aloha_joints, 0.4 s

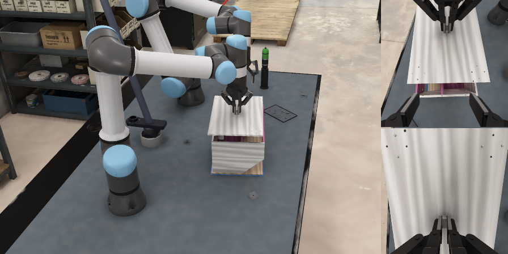R joints 33 3 102 104 91 113, 408 -42 247, 0 -1 -100, -99 -16 0, 7. L joints 8 -20 122 110 66 -72, 388 139 274, 7 -41 -91, -99 -14 -1, 85. Camera 736 -1582 1143, -28 80 -53, 95 29 -6
[0.146, -0.350, 2.134, 1.917, 1.159, -1.253, 1.00, 0.568, 0.045, 1.784, 1.822, 1.580, 1.975, 0.08]

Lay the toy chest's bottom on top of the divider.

[0.144, -0.351, 2.134, 1.917, 1.157, -1.255, 1.00, 0.624, 0.129, 1.770, 1.898, 1.574, 2.016, 0.00]
